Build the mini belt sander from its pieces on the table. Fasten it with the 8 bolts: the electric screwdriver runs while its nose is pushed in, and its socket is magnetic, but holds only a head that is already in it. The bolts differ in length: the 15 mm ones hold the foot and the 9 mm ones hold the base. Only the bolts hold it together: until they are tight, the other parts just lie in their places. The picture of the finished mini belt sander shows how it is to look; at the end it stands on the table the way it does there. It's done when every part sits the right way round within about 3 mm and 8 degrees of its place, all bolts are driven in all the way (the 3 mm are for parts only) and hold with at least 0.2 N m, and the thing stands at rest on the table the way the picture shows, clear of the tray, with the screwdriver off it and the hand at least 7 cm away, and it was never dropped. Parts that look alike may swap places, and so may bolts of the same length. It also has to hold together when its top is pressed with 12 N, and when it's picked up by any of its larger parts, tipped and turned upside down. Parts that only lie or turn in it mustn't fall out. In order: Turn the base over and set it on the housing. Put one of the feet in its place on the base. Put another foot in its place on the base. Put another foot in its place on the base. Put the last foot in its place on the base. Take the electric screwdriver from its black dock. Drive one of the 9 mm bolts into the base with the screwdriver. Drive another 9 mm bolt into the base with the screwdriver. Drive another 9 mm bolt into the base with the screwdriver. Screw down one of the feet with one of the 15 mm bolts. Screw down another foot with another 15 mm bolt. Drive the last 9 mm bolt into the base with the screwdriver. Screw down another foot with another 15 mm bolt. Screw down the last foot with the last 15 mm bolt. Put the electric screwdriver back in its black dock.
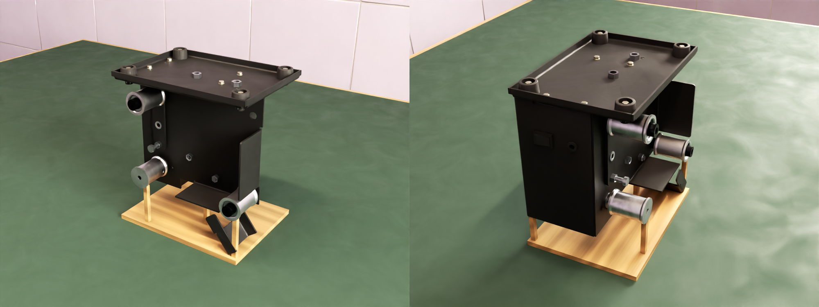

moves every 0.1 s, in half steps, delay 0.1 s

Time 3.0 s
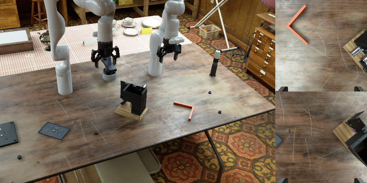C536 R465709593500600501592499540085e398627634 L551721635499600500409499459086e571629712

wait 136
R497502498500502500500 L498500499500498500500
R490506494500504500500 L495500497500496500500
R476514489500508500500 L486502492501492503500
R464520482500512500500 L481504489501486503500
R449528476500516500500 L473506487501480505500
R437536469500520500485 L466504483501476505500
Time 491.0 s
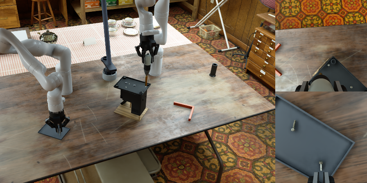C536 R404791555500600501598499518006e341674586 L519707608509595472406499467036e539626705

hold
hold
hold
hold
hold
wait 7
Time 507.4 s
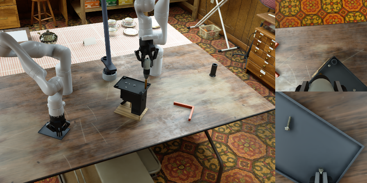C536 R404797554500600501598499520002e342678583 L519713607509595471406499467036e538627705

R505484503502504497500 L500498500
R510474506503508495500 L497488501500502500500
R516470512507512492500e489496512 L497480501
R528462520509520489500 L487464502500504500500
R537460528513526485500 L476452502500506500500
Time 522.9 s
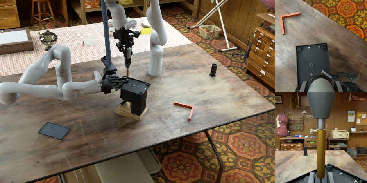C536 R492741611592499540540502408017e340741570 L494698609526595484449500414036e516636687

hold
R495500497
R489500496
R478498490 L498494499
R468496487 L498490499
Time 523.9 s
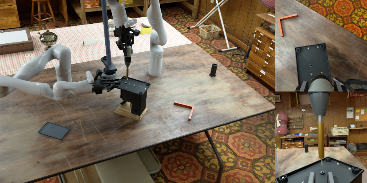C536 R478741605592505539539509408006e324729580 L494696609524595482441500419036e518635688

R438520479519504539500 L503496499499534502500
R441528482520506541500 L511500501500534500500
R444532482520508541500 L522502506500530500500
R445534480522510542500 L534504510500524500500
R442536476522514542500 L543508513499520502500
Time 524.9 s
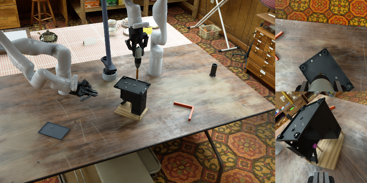C536 R447757594578554532495556417006e326672602 L509700613514595473412499453036e536626707

R443536479514522540500 L553510512500516500500
R443536479514524540500 L546512512500516500500
R441536478512526539500 L541508509500514500500
R442536476510528538500 L528504507
R441536478509530537500 L519502506500504500500
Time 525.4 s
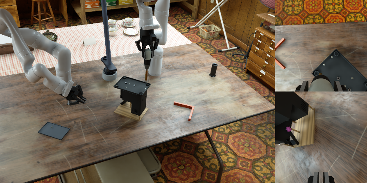C536 R431766588561575525457558430006e339654609 L521703616509595471406499466036e541625714

R440534480509530537500
R440534480507532536500 L503498502500502500500
R442534481505534535500
R442534481503534536500
R441532478501534535500
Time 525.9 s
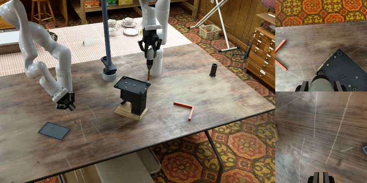C536 R415776583541590516424544452006e355643612 L523703617509595471405499467036e541625715

R440532480499536534500
R439534481497538533500
R442534481497536533500
R444534482496536532500
R447532479492534530500
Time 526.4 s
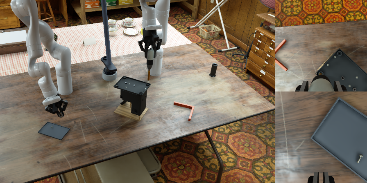C536 R400785578518598506404518481006e370639611 L523703617509595471405499467036e541625715

R454526483492530526500
R464518486495524520500
R475512491497516514500
R485508494497508510500
R494506499499504506500
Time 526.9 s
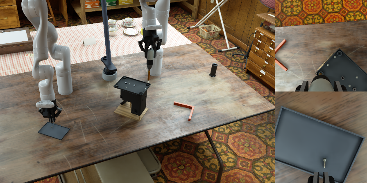C536 R390790574501600499400501503006e381639607 L523703617509595471405499467036e541625715

hold
hold
hold
hold
hold
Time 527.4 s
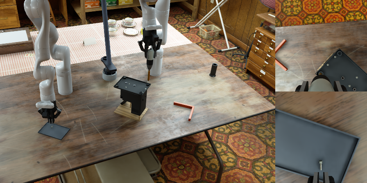C536 R390790574499600499400499504006e382639607 L523703617509595471405499467036e541625715

hold
hold
hold
hold
hold
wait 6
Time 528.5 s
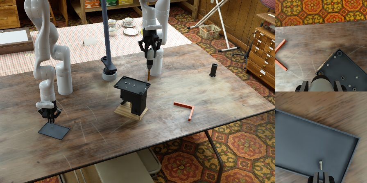C536 R390790574499600499400499504006e382639607 L523703617509595471405499467036e541625715

hold
hold
hold
hold
hold
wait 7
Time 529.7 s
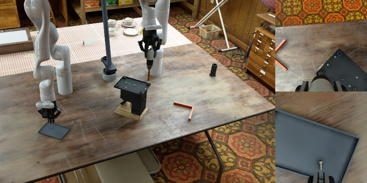C536 R390790574499600499400499504006e382639607 L523703617509595471405499467036e541625715

hold
hold
hold
hold
hold
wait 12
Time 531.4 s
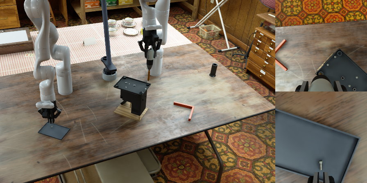C536 R390790574499600499400499504006e382639607 L523703617509595471405499467036e541625715

hold
hold
hold
hold
hold
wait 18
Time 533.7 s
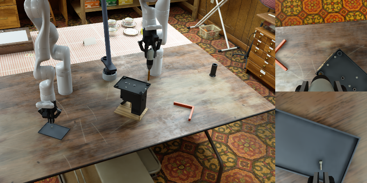C536 R390790574499600499400499504006e382639607 L523703617509595471405499467036e541625715

hold
hold
hold
hold
hold
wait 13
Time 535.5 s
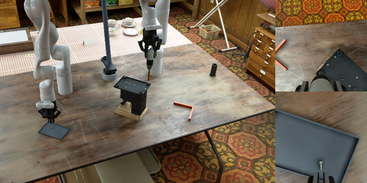C536 R390790574499600499400499504006e382639607 L523703617509595471405499467036e541625715

hold
hold
hold
hold
hold
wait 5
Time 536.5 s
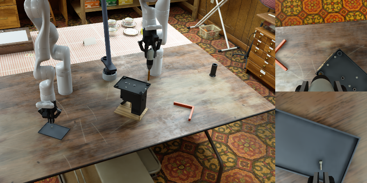C536 R390790574499600499400499504006e382639607 L523703617509595471405499467036e541625715

hold
hold
hold
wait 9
R500504500 L499500502
R500510500 L499504502
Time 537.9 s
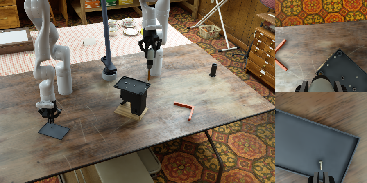C536 R390791574499600499400499504006e382639607 L523704617509595471405499467036e541625715

R501512503 L499506502
R501512503 L497506501
R502512501 L497504501
R500512500 L497506501
R500510500 L499506502
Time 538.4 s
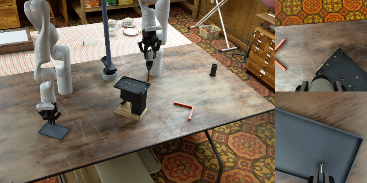C536 R390794574499600499400499504006e383641604 L523706617509595471405499467036e541625715

R499512502 L499508502
R500514500 L502506501
R500512500 L500506500
R500510500 L500504500
R500508500 L500504500
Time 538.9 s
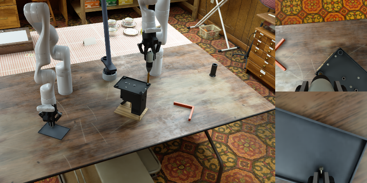C536 R390797574499600499400499504006e383642601 L523708617509595471405499467036e541625715

R500506500 L502504501
L502504501
L502502501
L500500500
R501504498500498500495
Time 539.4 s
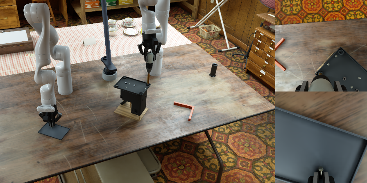C536 R390797574499600499400499504006e383643601 L523709617509595471405499467036e541625715

hold
L499500497
hold
L500500500
hold
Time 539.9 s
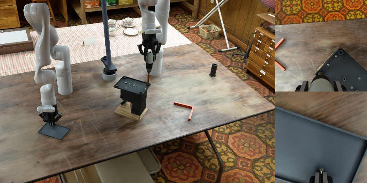C536 R390797574499600499400499503002e383643601 L523709617509595471405499467036e541625715

L500500500
L500500500
hold
hold
L500502500
